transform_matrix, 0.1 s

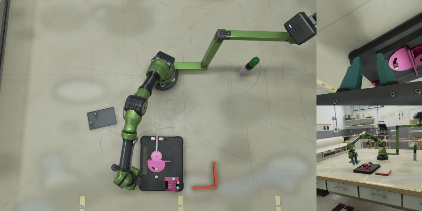R 540 -121 76, 6 25 -97, -93 37 4, 32. Camera 417 -34 1364, -18 1 -98, 0 100 1
matrix: -0.368 -0.928 0.063 0.540 -0.894 0.371 0.249 -0.121 -0.255 0.035 -0.966 0.076; gripper: 0.032

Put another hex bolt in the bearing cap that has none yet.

matrix: -0.582 -0.812 0.054 0.481 -0.805 0.584 0.107 -0.217 -0.118 0.019 -0.993 0.060
